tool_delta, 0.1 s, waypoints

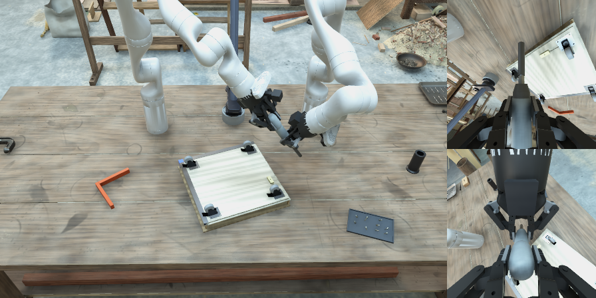R 152 740 912, 59 81 0, -40 29 -87, 34. L 207 804 909, -41 79 45, -40 29 -87, 29. Camera 1812, 0 69 73, 100 0 0

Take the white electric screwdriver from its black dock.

R500499499499500499490 L501499500500500500525
